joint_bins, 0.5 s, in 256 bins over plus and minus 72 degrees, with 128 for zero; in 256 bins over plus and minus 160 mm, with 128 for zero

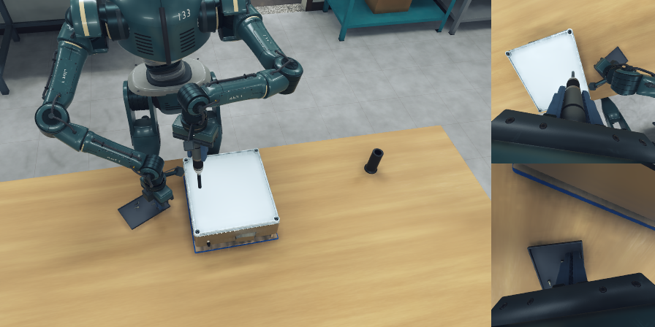R joints 64 25 -103 86 66 -67 -53, 422 -93 776, 0 -1 -100, 84 54 0, 3. L joints 85 19 -76 90 85 -102 40, 469 40 1072, 1 0 -100, -50 -86 0, 30. Torso joints 465. Base. Camera 1211 -20 1978, -60 16 -79, 21 98 4

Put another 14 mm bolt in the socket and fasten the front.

130 130 129 132 129 126 129 0 128 128 128 128 128 128 128 0 128 128 128 128
